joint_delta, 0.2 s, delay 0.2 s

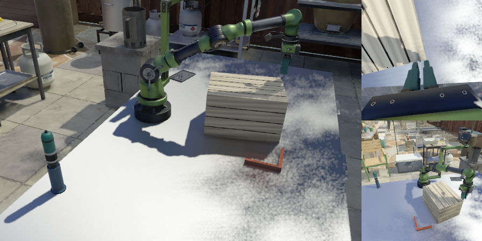R joints -8 55 47 34 -80 122 -18, 529 199 231, 1 0 -100, -12 99 0, 13. Camera 542 -1176 745, -28 81 -51, 94 34 3

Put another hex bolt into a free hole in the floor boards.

R458486505523509494473500
